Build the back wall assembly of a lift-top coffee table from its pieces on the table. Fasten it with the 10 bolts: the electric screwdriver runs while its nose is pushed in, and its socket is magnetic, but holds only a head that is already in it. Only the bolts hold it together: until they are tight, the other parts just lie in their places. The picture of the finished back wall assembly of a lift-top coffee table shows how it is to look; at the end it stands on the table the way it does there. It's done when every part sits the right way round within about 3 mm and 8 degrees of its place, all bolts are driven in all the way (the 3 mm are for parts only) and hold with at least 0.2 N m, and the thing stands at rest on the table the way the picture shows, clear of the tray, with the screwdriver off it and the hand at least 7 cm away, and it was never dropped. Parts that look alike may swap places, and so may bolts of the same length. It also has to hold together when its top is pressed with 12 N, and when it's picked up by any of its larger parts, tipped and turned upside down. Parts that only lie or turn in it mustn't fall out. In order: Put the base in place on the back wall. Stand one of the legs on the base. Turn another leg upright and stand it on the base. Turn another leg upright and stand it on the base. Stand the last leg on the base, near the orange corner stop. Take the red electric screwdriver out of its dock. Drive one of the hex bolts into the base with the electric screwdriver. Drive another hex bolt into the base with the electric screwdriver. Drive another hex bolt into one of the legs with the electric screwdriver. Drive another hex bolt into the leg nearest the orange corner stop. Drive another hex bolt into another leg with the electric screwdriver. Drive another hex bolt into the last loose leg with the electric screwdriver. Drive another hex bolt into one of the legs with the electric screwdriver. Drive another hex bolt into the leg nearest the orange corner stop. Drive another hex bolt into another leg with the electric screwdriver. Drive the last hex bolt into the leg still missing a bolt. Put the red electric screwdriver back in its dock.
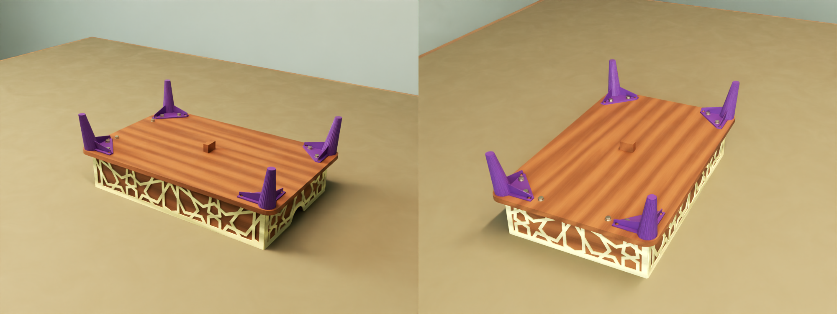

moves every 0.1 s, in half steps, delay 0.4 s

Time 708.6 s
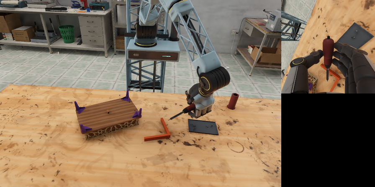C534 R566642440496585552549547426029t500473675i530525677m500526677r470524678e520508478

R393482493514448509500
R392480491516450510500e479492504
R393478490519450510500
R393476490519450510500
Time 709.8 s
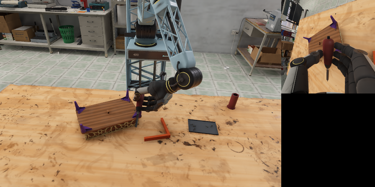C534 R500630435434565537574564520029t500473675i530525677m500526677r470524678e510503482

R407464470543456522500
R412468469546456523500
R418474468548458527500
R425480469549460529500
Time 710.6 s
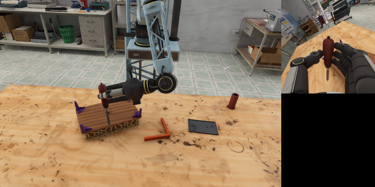C534 R461616424405529512524544587029t500473675i530525677m500526677r470524678e506503482

R472522485521486514500m500489497
R480520492r500489496
R490512498502498504500
R497504499
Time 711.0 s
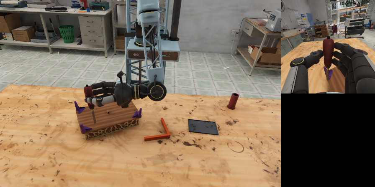C534 R448615417401510496497514599029t500473675i530525677m500526677r470524678e505508478

hold
R500500500
Rr500490497
hold
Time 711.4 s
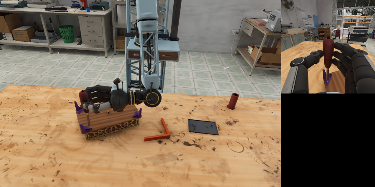C534 R444619415400504491491505599029t500473675i530525677m500526677r470524678e505513474

hold
hold
hold
hold
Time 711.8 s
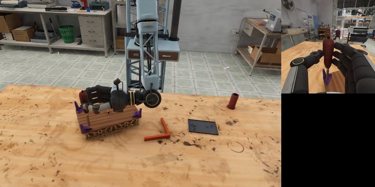C534 R444619415400504491491505599029t500473675i530525677m500526677r470524678e505514474

hold
hold
hold
hold
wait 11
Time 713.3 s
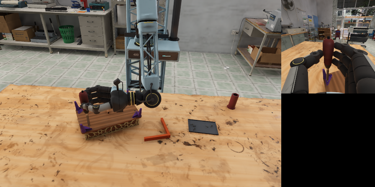C534 R444619415400504491491505599029t500473675i530525677m500526677r470524678e505514474

hold
hold
hold
hold
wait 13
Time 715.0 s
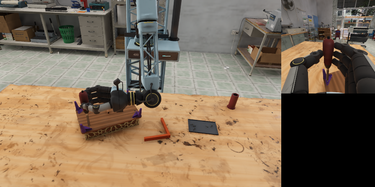C534 R444619415400504491491505599029t500473675i530525677m500526677r470524678e505514474

hold
hold
hold
hold
hold
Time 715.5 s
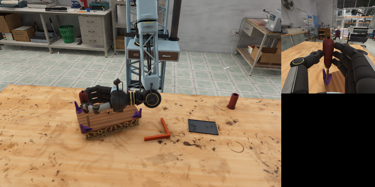C534 R444619415400504491491505599029t500473675i530525677m500526677r470524678e505514474

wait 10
Ri500490497
hold
hold
hold
hold
R499500503
R500502504
R498504505
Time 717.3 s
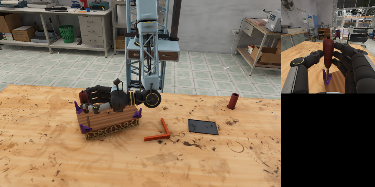C534 R444619415400504491491505599029t500473675i530525677m500526677r470524678e505514474

R499504503
R496504500
R497504499
R497504499
R498504501
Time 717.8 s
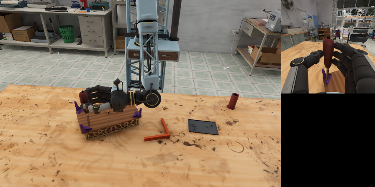C534 R444619415401504491491505599029t500473675i530525677m500526677r470524678e505514474

hold
R498502501
hold
R500502500
